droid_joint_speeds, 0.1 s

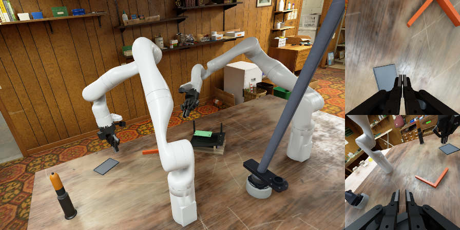R joints -1 61 -46 72 -21 71 80, 444 79 213, -56 67 -48, 82 38 -42, 12. L joints 11 46 54 95 -42 68 -54, 503 475 113, -6 -10 -99, -94 -33 9, 1. Camera -446 567 708, 82 -37 -44, -45 -89 -9

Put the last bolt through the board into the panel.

[0.27, 0.73, -0.29, -0.61, -0.29, 0.38, 0.19, 0.86, -0.01, -0.30, -0.32, 0.15, 0.28, 0.02, 0.97, 1.00]
